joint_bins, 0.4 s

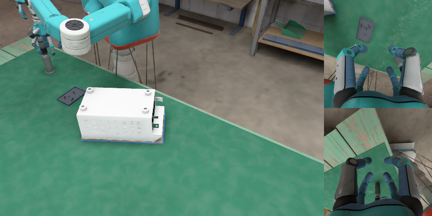R joints 74 87 -69 126 -83 82 102, 369 -342 190, 0 0 -100, -67 74 0, 42, tips 0 -28 124, 27 0 123, 0 28 123, -27 0 123. L joints 81 44 -60 115 -87 100 88, 384 120 218, 0 1 -100, 100 2 0, 66, tips 0 40 123, 40 0 123, 0 -39 123, -39 0 123. Torso joints 414. Base. Camera 565 1301 848, -40 -64 -66, -85 53 0

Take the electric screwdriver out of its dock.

128 128 128 128 128 128 128 86 128 128 128 128 128 128 128 128 128 128 128 128 150 79 122 88 126 129 64 134 128 128 128 128 128 128 128 128 128 128 128 128 128 128 128 128
